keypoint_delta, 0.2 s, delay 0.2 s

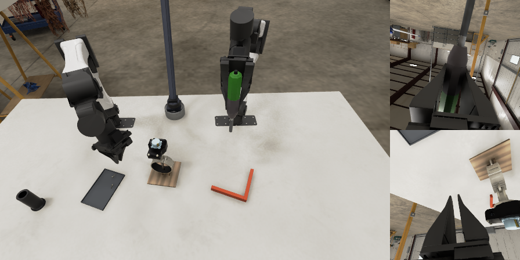R -268 538 359, 30 91 -29, 50 11 86, 11. L 89 364 406, -19 28 -94, 98 -4 -21, 30. Camera 717, -3 75 66, 100 3 0

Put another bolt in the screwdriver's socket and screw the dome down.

R492514491482509517488503502 L526498544524478499542475483
